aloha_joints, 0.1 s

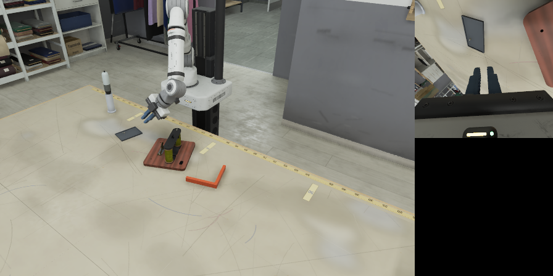R joints -36 34 110 -53 58 77, 538 162 133, 31 -61 -73, 15 79 -59, 12. Torso joints 455. Base. Camera 1359 1109 844, -67 -49 -55, -59 81 0
[-0.627, 0.599, 1.916, -0.921, 1.015, 1.341, 0.11, 0.455, 0.000, 0.000, 0.000]

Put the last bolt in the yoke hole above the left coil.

[-0.595, 0.613, 1.967, -1.034, 1.017, 1.132, 0.15, 0.455, 0.000, 0.000, 0.000]
